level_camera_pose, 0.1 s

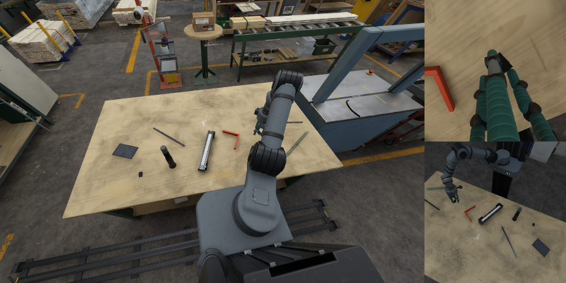R 327 792 618, -1 100 0, 94 1 33, 39. Base. Camera 867, 0 83 56, 100 0 0
R582698404499600500594501533039 B500500500

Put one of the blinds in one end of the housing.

R570693405497600500596502526038
